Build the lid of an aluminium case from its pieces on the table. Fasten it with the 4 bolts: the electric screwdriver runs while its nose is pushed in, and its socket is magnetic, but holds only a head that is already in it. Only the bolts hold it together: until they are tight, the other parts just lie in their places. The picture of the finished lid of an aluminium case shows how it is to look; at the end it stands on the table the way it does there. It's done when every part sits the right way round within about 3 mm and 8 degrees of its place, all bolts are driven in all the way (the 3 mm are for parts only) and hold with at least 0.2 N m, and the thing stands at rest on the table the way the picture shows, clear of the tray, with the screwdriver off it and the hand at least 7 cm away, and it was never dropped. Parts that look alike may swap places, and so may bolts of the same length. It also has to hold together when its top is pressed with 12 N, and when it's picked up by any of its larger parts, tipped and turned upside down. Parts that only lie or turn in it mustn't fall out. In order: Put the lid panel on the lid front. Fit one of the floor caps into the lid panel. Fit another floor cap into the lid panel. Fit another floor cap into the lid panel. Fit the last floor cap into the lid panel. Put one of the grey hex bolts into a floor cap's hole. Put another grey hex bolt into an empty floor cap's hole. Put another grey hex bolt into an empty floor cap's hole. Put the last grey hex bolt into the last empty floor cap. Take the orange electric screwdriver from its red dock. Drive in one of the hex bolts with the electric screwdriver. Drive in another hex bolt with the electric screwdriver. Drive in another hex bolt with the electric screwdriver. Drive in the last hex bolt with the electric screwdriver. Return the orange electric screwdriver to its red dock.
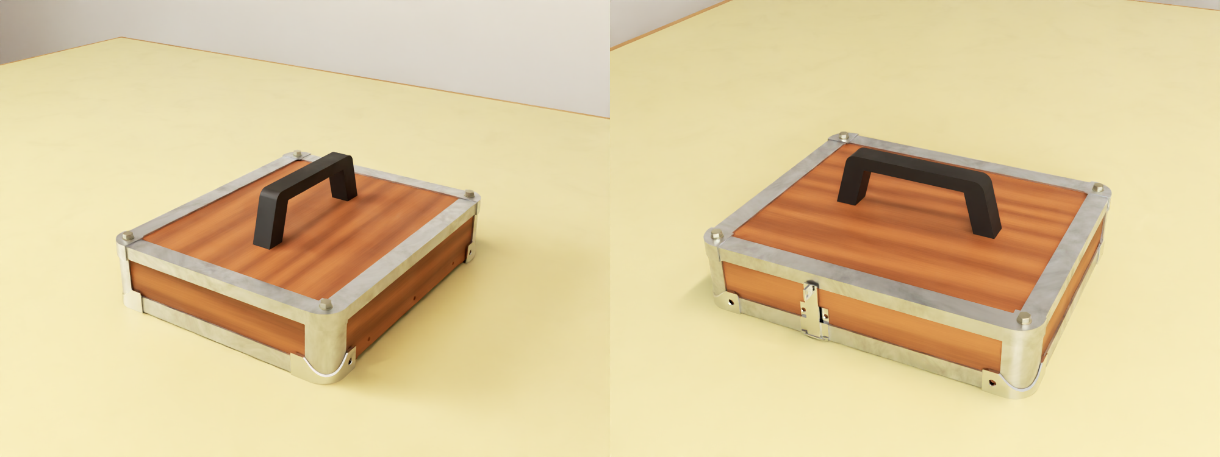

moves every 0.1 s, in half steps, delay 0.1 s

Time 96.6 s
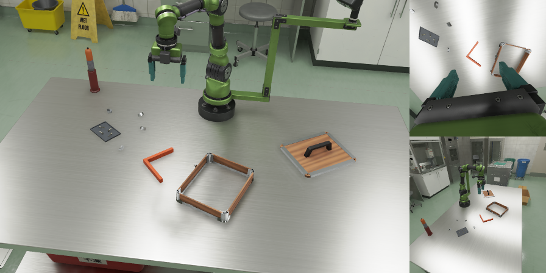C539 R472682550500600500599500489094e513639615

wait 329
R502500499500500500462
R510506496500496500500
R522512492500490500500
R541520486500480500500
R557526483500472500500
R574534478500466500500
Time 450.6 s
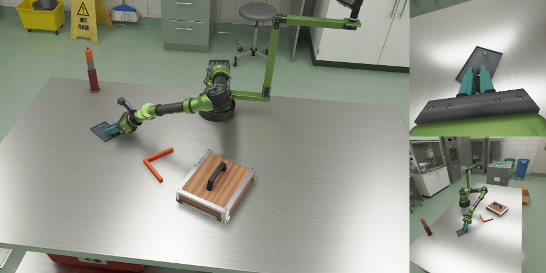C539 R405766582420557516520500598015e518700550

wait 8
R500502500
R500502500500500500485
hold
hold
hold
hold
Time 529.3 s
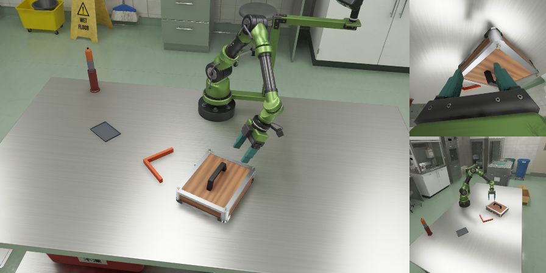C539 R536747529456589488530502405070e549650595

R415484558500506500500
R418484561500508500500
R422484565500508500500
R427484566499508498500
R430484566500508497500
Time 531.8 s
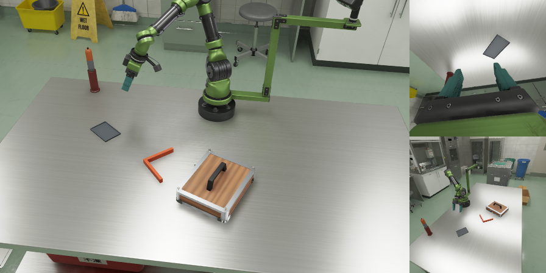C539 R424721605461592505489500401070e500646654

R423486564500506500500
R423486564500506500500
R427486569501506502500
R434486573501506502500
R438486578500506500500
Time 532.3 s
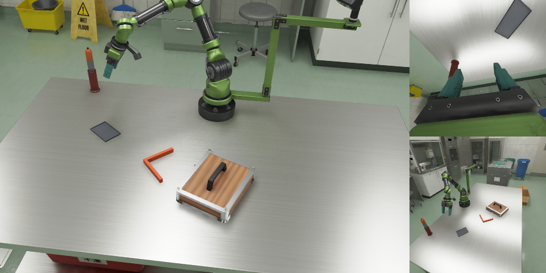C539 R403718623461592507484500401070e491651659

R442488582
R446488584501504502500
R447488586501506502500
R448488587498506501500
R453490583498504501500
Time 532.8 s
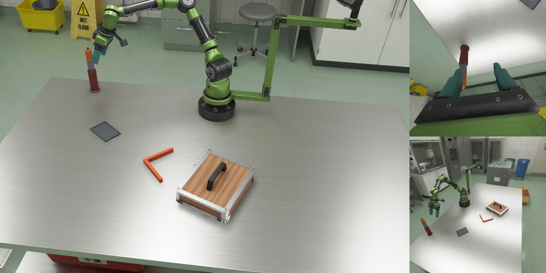C539 R389715643462592508479500402070e485658664

R461492574501504502500
R468494557501504502500
R476496537
R484498522500502500500
hold
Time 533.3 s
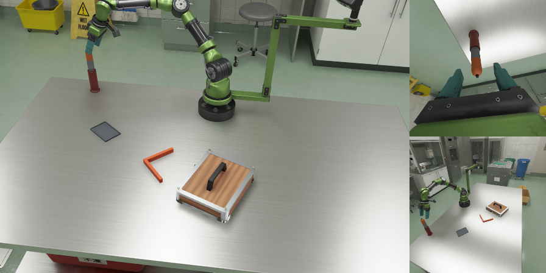C539 R379713661462592509476500403070e478664666

hold
hold
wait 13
R498502501
R495508504
R491516505501500502500
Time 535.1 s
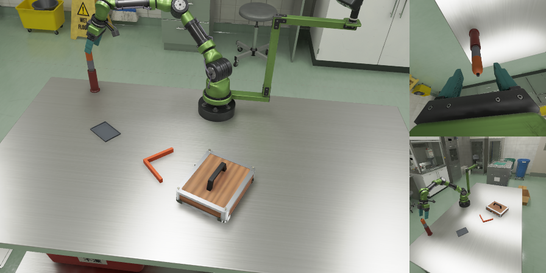C539 R378713662462592509476500403070e477665666

R488526505
R485534505501500502478
R481542506
R480544504
R481540506
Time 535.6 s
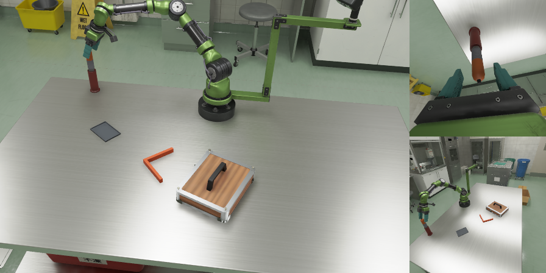C539 R375720664461591510476500403070e474669668

R485532505
R489522502
R491516502
R494510502
hold
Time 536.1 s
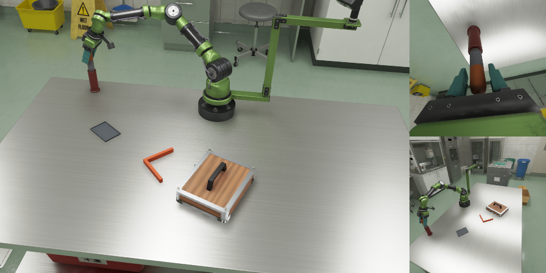C539 R371728665461591510476500403048e470673668

R500500500
R500500500501500502460
R500500500500500500460
R500500500500500500460
R500500500500500500460
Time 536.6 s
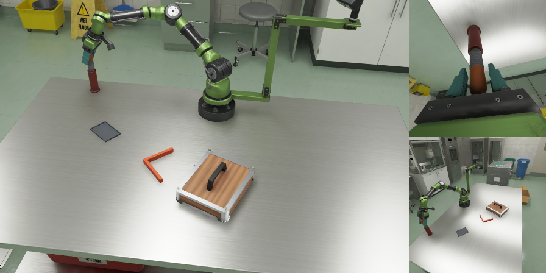C539 R370729665461591510476500403044e470674668

R500500500500500500490
R500500500500500500490
R500500500500500500490
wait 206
R500498500
R501494502
R501484502
R503466500500500503500
R506448498501500507500
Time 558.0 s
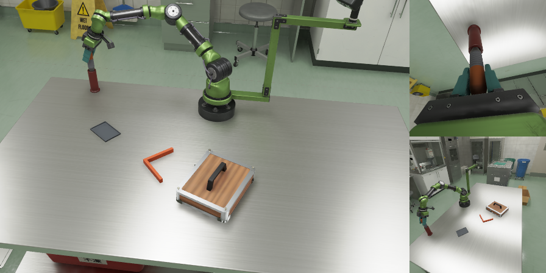C539 R371727665460591510476500403033e470673668

R510434499502500509500
R513426497502500509500
R515426495502500509500
R516428494504500510500
R518432493504500510500
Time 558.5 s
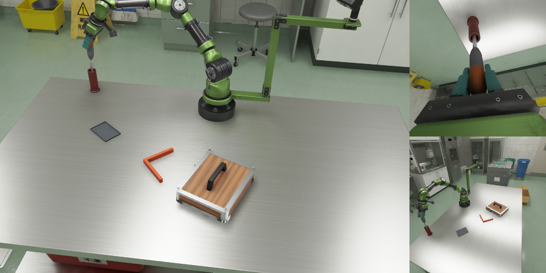C539 R374709664453587512476500403033e477665667

R519434486502498509500
R520434477502498506500
R521432463503496503500
R525432452500494500500
R527428442499494498500
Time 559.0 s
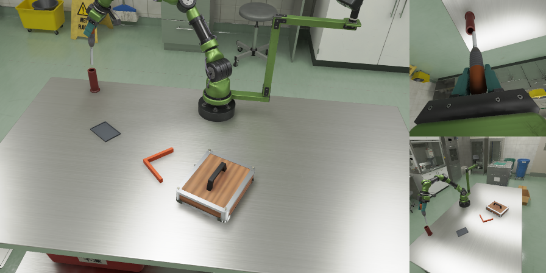C539 R379690657448584513478501402033e485657663

R527424440500494497500
R528422438502494499500
R530422443502494499500
R531426441500494497500
R530434440500492497500
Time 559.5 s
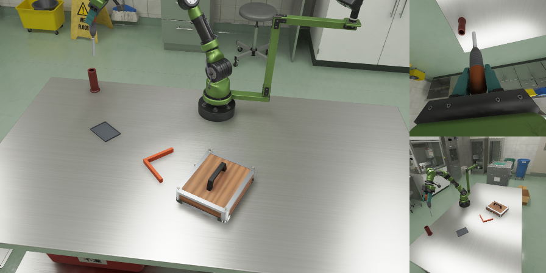C539 R388670641449585510484502401033e487650652

R534446436502492499500
R542458432502492499500
R549470428502490496500
R558484426502490496500
R565494425500490497500
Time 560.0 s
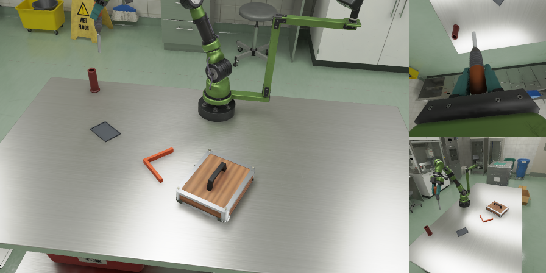C539 R399658622450587507492503400033e491646643

R569500427502488496500
R569500427500488494500e547484483
R567500428500488494500
R570500434500486497500
R574500439500486497500e544492496
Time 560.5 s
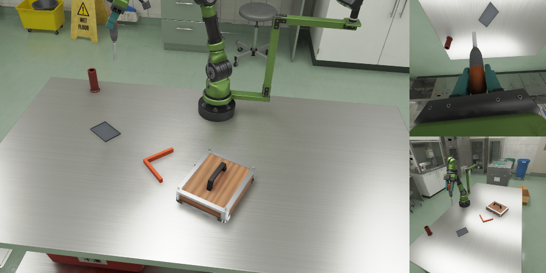C539 R418658602453588502504504400033e504640638

R576500444500488494500
R582498445500486494500
R585496445500484497500
R587496448500484497500
R589498450499484496500
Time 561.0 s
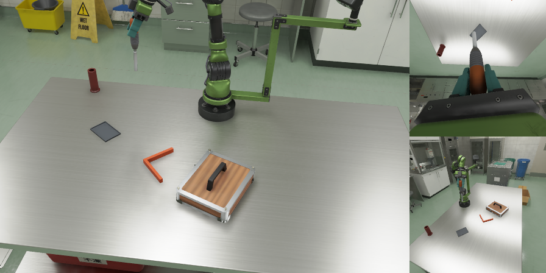C539 R440658587455589496517505402033e511640641

R587500448499482496500e497504515
R586500449500480494500
R587500451500480494500
R587500451500480497500
R587500451499478498500
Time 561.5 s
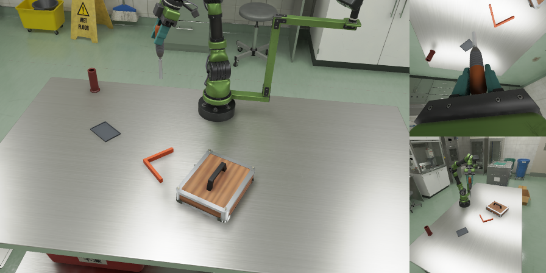C539 R464658573460591489534504406033e512640644

R586498449499478498500e495498491
R586498449499478496500
R583502449499478496500
R574514451499478498500
R564530455499482498500
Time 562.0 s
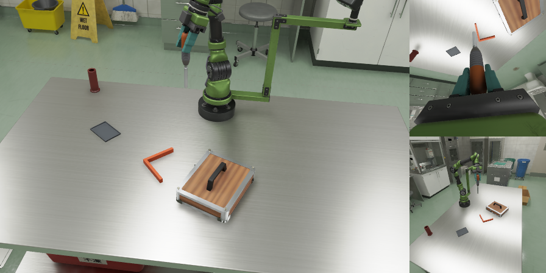C539 R487659559465592481553502415033e512640641

R554548461499486498500
R545564469498488501500
R536582474498490501500
R529592478499492498500
R525594481499494498500e489502499
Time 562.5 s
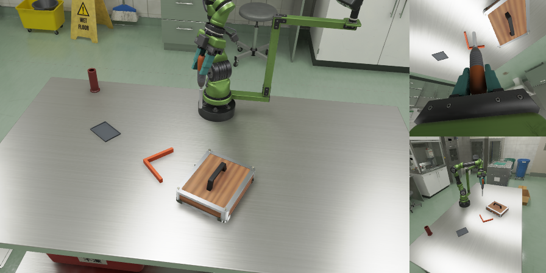C539 R500676550468591476563502422033e511640640

R525592483499494498500
R527594482500494500500
R524590482500494500500
R521578484499494498500
R516562488499496498500
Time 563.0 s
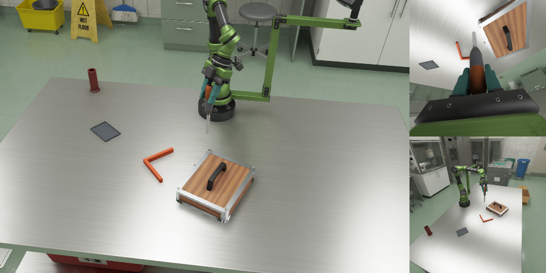C539 R507701545469591473567501426033e511639637

R512544492500496500500
R507526496
R503510500
hold
hold
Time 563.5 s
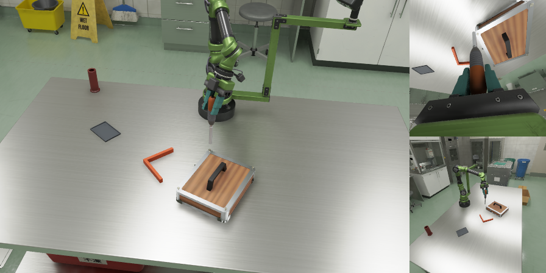C539 R509710543470591472569500427033e513638633

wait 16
R500502497
R501506489
R500510482
R499512480
R498510483
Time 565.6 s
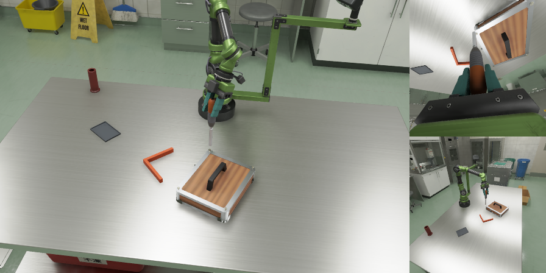C539 R509711542470591472569501427033e515638631

R498510489
R500510494
R502510499
R500510500
R500508500
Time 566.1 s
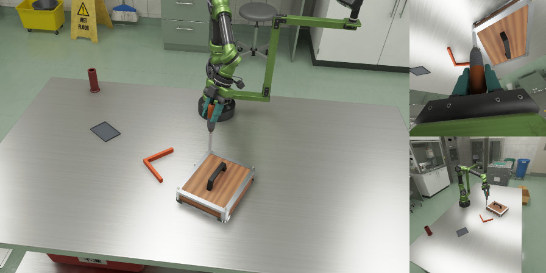C539 R509715538470591472569500427033e517638628

R501510502
hold
hold
hold
R500508503
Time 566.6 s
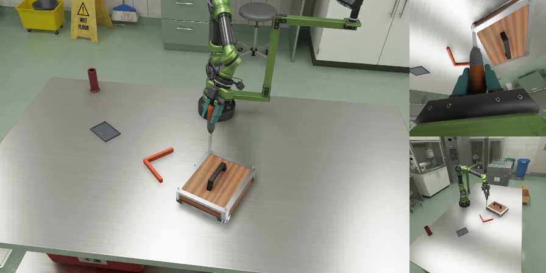C539 R509715538470591472569500427033e517638627

R500510503
hold
R501508502
hold
R501508502
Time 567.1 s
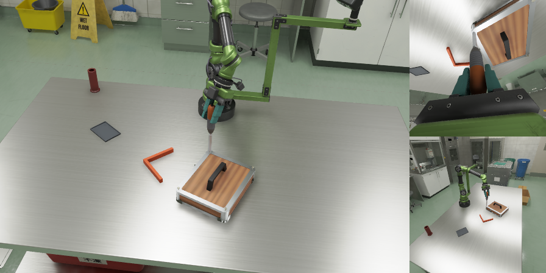C539 R509716538470591472569500428033e517638627

hold
R501510502
hold
R500508500
hold
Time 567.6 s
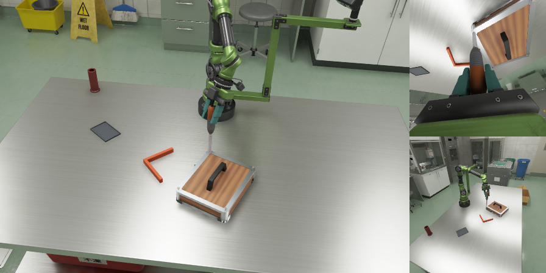C539 R509716538470591472569501428033e517638627

hold
R501510502
hold
hold
hold
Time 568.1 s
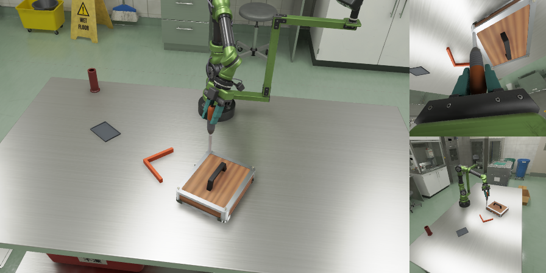C539 R509716538470591472569501428033e517638627

hold
hold
hold
hold
R501510502
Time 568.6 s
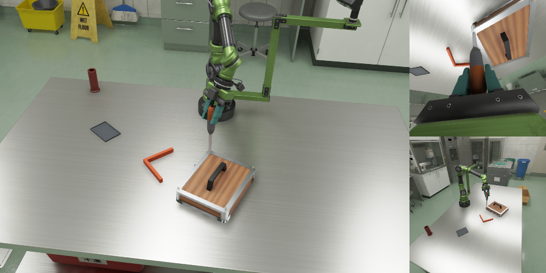C539 R509717538470591472569501428033e517638627

hold
hold
hold
hold
hold
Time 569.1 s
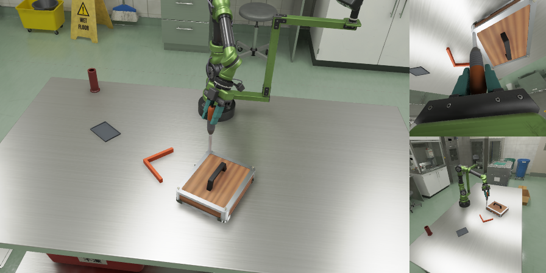C539 R509717538470591472569501427033e517638626

hold
hold
R500510500
hold
hold
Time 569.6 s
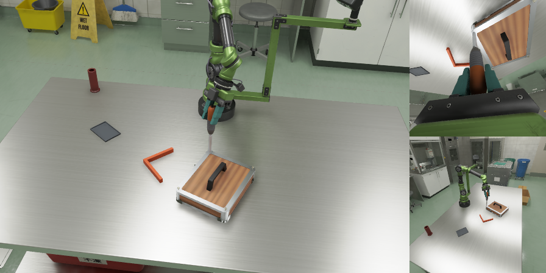C539 R509717538470591472569501428033e517638626

hold
hold
hold
hold
R501508502
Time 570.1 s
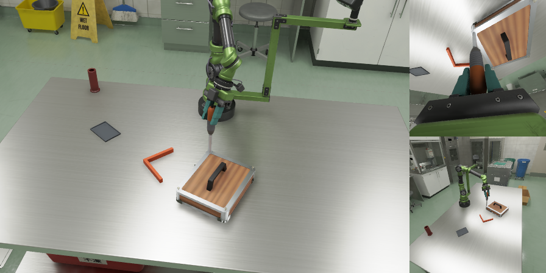C539 R509717538470591472569501427033e518638626

hold
hold
R501508502
hold
R500510503
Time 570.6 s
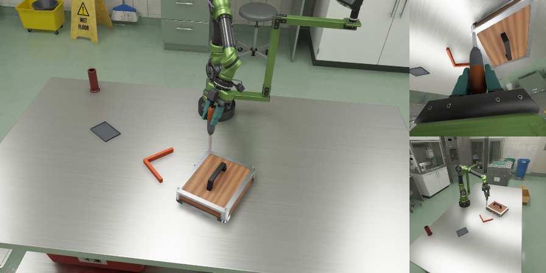C539 R509717538470591472569501428033e517638626

hold
hold
hold
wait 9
R501506502
R500504503
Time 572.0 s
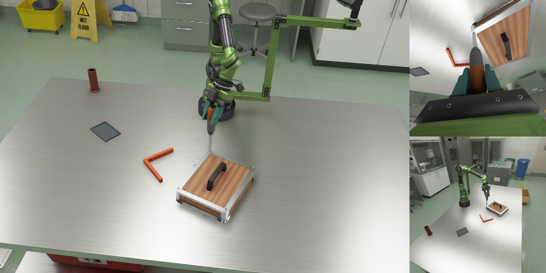C539 R509718538470591472569501427033e517638626

R500502503
R498498501
R498496501
R498498501
R498496501
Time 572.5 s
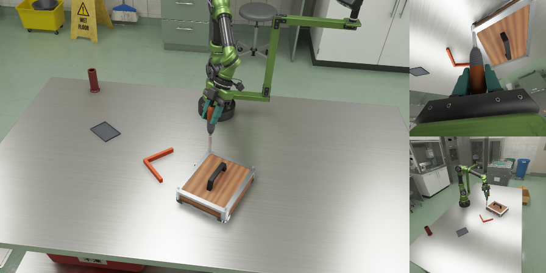C539 R509717538470591472569500428033e517638627

R501494502
R501492502
R502492499
R500492497
hold
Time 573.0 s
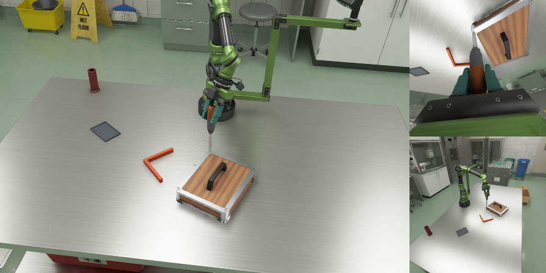C539 R509716538470591472569500427033e517638627

R500494500
R501494504
R501494504
R501494502
R500494500
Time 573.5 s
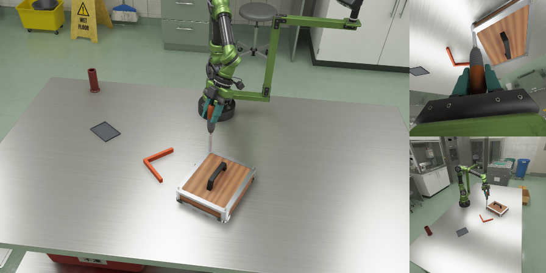C539 R509715538470591471569500428033e517638628

R500494497
R500494497
hold
hold
hold
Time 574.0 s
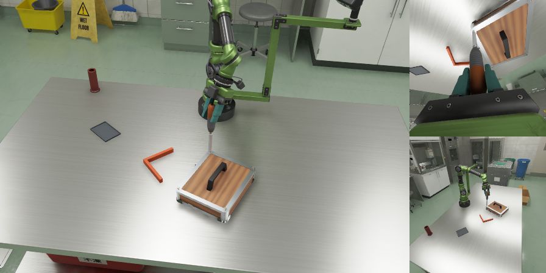C539 R509714537470591472569500427033e517638627

hold
hold
hold
hold
hold
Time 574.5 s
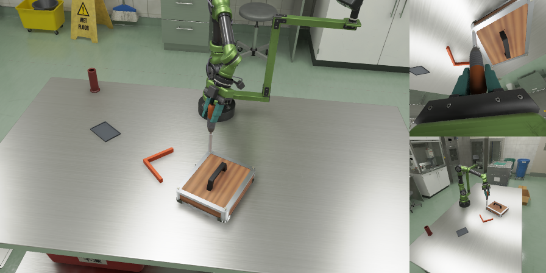C539 R509714538470591472569500427033e517638627

hold
hold
hold
hold
hold
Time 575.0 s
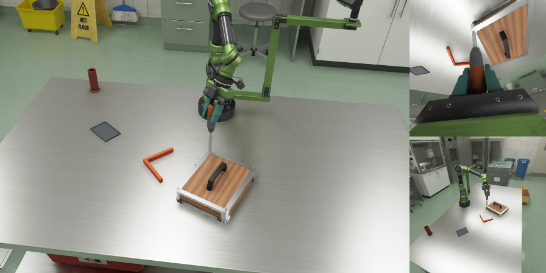C539 R509714538470591472569500427033e517638627

hold
hold
hold
hold
hold
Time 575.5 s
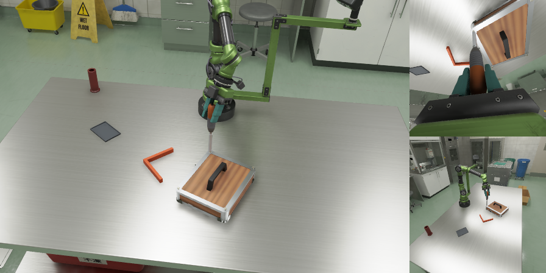C539 R509714538470591472569500427033e517638627

hold
hold
hold
hold
hold
